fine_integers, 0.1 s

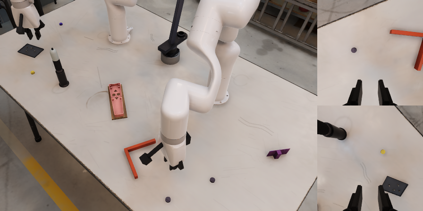R 481 -428 203, -1 0 -100, 65 -76 -1, 28. L 537 457 158, -1 0 -100, -34 -94 0, 28. Camera 933 750 1001, -49 -43 -76, -67 74 1
48069,-42840,20314,-29399,-10936,111,2811,53739,45741,15786,30922,-5393,-132,2803

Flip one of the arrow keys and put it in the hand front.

48817,-44435,19214,-30202,-8747,55,2811,55211,48552,13186,31407,-1588,-42,2804
